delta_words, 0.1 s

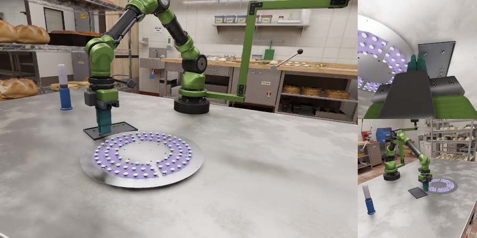R -211 231 593, 0 100 0, -72 0 69, 6. Camera 263, 2 30 95, 100 -5 0

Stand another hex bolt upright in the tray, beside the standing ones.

R left 1 down 2 ccw 1 close 2
